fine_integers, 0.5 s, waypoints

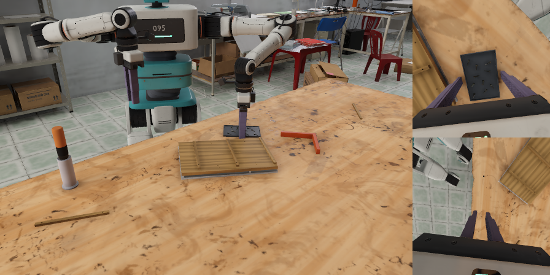R 451 -110 198, 0 0 -100, 91 42 0, 26. L 376 299 12, 0 1 -100, -97 24 0, 116. Base. Camera 1519 -37 580, -88 15 -45, 17 99 0
45073,-11050,19763,16955,26397,14,2553,37572,29881,1212,-19354,24681,46,11573,0,0,0

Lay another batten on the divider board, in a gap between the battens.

45100,-11039,19766,16956,26396,13,2553,37571,29945,6228,-19364,24685,29,11578,-23,2,5
